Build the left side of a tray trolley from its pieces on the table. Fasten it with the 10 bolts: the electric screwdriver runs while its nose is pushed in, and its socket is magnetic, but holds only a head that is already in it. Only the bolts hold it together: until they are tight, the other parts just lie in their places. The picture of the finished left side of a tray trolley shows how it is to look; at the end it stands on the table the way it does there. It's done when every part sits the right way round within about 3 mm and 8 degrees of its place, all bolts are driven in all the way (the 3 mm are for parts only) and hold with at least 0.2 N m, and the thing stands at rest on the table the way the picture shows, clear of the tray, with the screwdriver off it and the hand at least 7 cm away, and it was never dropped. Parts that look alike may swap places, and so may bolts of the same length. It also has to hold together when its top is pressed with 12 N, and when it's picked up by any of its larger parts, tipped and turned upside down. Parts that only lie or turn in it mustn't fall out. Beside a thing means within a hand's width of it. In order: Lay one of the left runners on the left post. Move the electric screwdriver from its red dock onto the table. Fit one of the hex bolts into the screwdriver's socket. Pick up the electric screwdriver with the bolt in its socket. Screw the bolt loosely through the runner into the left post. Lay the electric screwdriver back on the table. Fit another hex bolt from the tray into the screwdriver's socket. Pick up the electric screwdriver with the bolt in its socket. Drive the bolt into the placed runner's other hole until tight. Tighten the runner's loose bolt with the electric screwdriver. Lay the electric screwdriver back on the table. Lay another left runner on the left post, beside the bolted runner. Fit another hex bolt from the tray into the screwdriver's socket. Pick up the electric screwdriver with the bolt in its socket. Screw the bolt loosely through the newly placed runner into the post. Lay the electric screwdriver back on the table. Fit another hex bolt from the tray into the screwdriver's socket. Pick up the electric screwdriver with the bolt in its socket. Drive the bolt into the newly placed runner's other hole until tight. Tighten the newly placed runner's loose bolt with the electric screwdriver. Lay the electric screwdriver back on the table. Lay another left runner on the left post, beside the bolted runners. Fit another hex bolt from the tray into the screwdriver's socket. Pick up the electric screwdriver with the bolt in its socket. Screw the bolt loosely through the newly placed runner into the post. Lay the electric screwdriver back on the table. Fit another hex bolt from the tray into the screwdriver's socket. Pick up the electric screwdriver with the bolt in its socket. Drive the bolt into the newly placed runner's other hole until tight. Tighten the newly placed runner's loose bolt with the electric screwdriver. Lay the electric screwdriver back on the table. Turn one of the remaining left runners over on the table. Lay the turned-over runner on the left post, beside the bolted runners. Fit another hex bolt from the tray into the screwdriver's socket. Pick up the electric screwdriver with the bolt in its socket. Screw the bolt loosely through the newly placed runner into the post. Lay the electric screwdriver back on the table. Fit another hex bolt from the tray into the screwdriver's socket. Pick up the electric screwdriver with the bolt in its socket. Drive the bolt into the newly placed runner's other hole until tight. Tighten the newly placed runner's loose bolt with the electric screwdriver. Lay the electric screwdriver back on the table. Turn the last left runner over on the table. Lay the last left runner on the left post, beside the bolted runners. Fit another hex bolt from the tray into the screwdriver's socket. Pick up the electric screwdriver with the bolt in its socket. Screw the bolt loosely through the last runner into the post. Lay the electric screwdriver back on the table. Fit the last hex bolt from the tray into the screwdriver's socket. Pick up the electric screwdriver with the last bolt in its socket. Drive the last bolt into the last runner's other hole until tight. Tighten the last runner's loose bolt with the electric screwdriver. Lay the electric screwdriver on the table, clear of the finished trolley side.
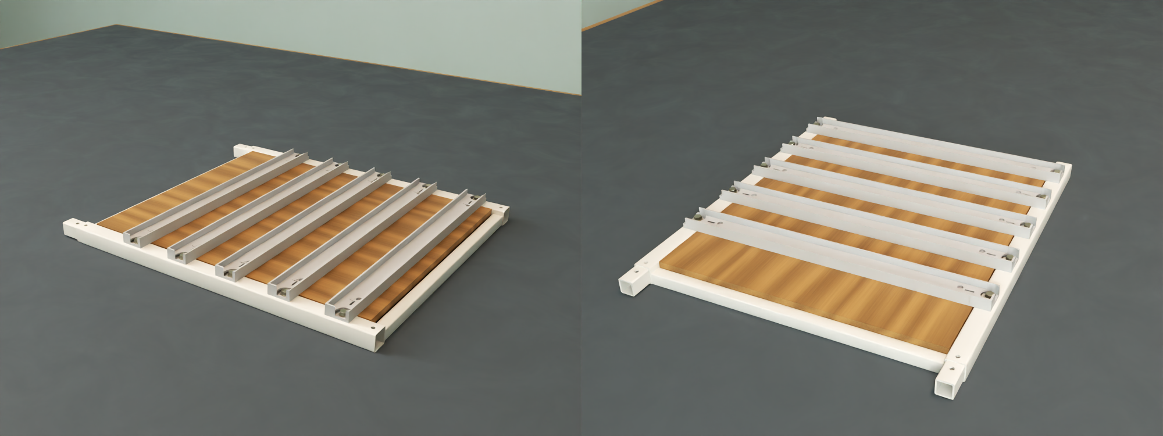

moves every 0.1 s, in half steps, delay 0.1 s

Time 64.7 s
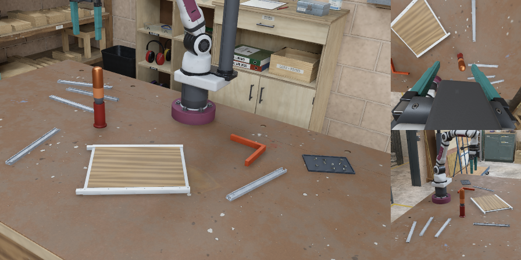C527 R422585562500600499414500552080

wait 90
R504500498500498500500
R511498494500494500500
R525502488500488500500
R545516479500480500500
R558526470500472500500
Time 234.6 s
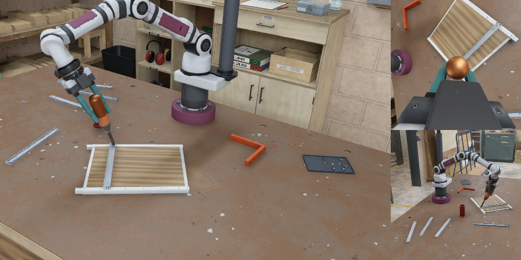C527 R439635528550586502437539432037

R544494497507510496500
R565502500511516494500
R577508506515520492500
R583510514518522492500
R583510522518522492500
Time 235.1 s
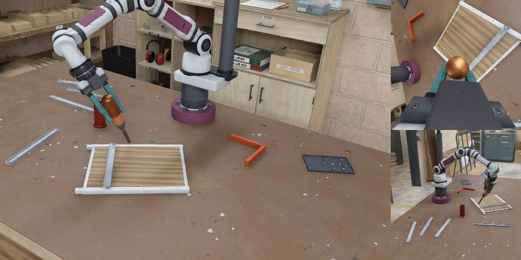C527 R454635529554584504431547445037

R582510530519522491500
R582510535522524491500
R582510538525524491500
R582510541528526491500
R582510541529526492500
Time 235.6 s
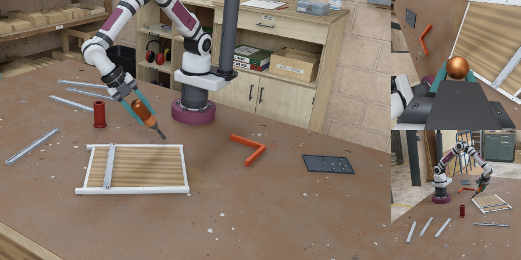C527 R476639537561579506425560472037

R584510542532528492500
R586510534536530490500
R587510521539530490500
R582510500541530491500
R576508475541530494500
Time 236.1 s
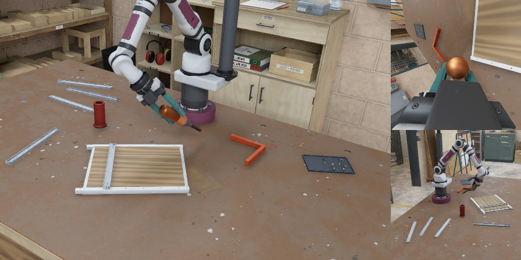C527 R499642545569571513428568513037

R569504452541528494500
R563502438539528496500
R561502431541526497500
R560502430540526499500
R561500431538524500500
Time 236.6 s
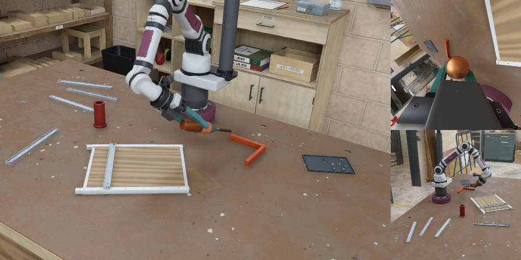C527 R517644531575562521438556555037

R561500434537522499500
R563502435535522500500
R564504437537520502500
R567510442537520502500
R569518449535520503500
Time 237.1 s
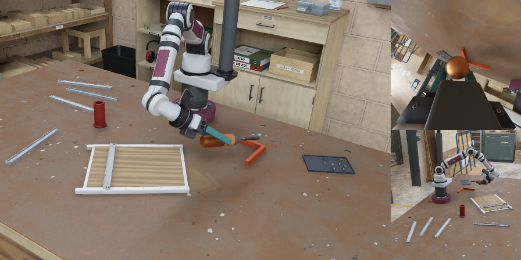C527 R534645514579555528450531581037

R566532458533518503500
R561550467531516505500
R547560478527512503500
R528562491518510501500
R513558495511508500500
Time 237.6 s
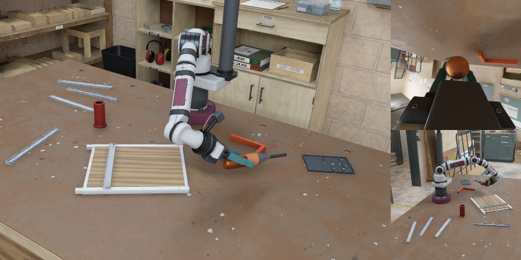C527 R549657506581549533460505591037

R506548497507504501500
R501534499
R499522499
R499514499
R500506500
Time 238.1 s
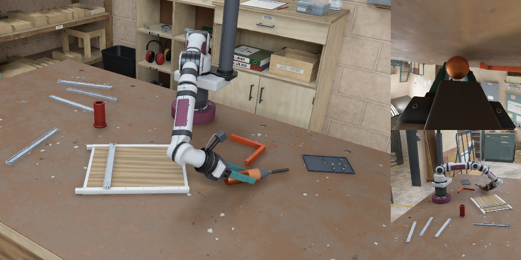C527 R550667505581548533462500593037

hold
R500500500500500500517
hold
hold
hold
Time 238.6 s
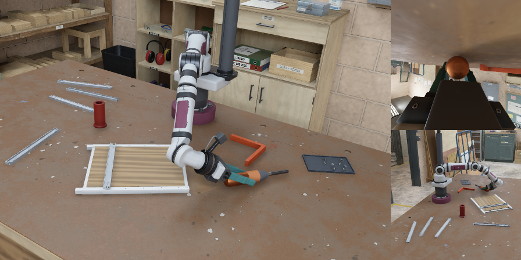C527 R550668505581548533462501593043

hold
hold
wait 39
R500496500
R500486500
R494472500
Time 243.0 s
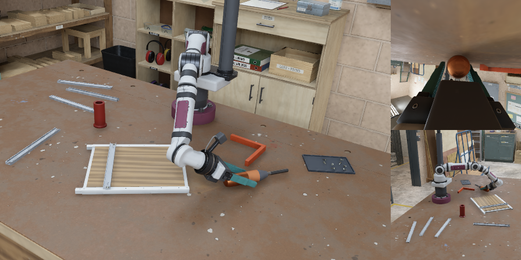C527 R550667505581548533462501593054

R483454498494502500500
R457450493487502502500
R425466487477502504500
R402484485470502505500
R392492487468500508500
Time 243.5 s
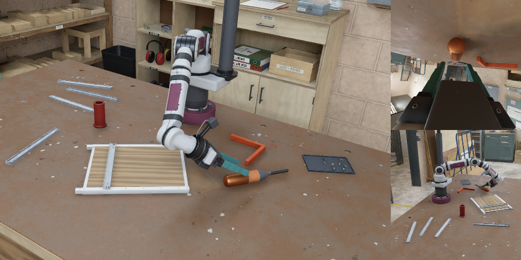C527 R538658503581554524465512593054

R388498488466500513500
R388502491465500514500
R387502496467498515490
R387502498467496518500
R387504501468496520500
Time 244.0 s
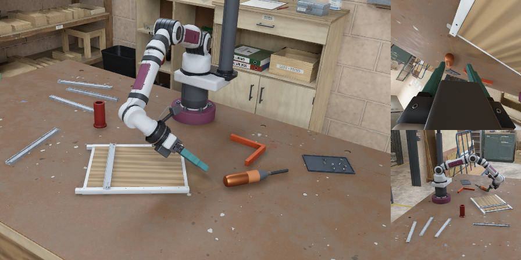C527 R508657501574567505462536585050

R387504507470494524500
R387502510471492525500
R386502511473492526500
R387502513477492528500
R387500518480490528500
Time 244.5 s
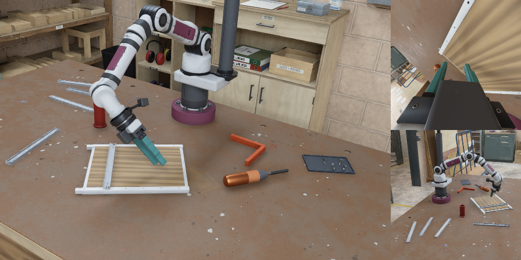C527 R478657503559580489449548571044

R388500524483488530500
R386500528484488532500
R388500529488488530500
R388498535491486530500
R388498538494486530500
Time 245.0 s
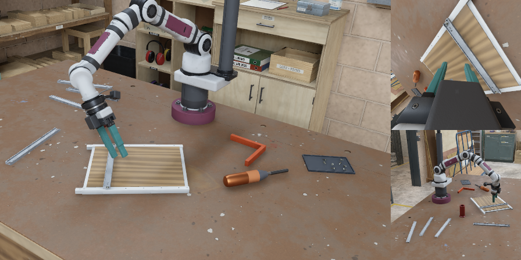C527 R448657510539590482430542558044

R390496542497486530500
R391498546501484528500
R394498549502484527500
R394496552505484524500
R396496556506484522500
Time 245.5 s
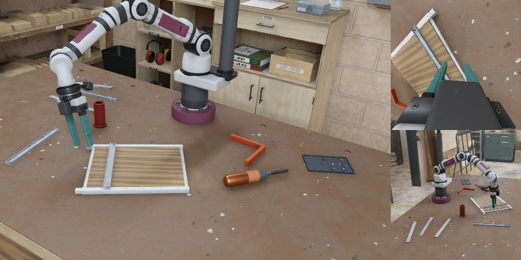C527 R420656522519597484415524546044

R397496560508486521500
R398496563512486519500
R403496563512486517500
R413498561512488514500
R426502556510490512500
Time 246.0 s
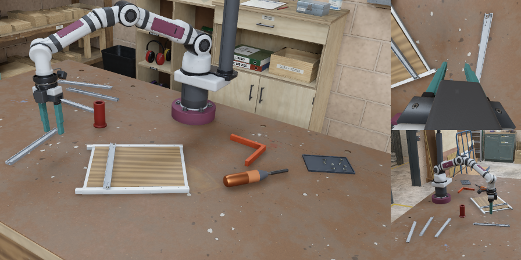C527 R394655538506600494407508535044

R439506547507492510500
R457510534506494505500
R478514518504498504500
R490512507
R496506502
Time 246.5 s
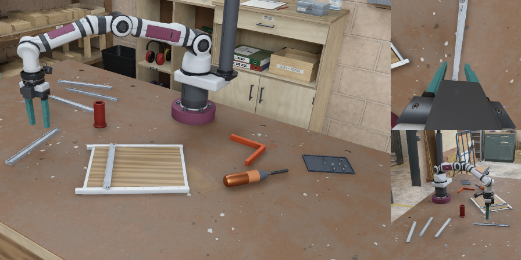C527 R383657548501600499405501530044

hold
hold
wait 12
R500500500500500500490
R500508500
R501520501
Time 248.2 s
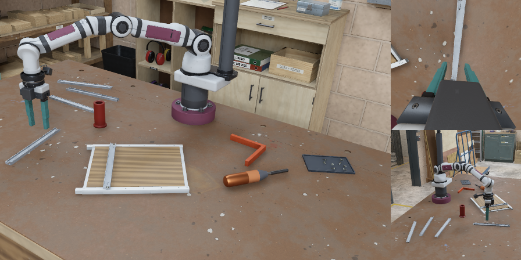C527 R382658548500600499405500531043

R502532504
R502540504
R500542503
R499538501
R500528500
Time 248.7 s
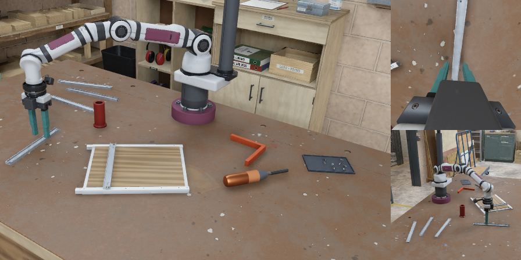C527 R383668548500600499405501531034

R500520500
R501514501
R500508500
hold
hold
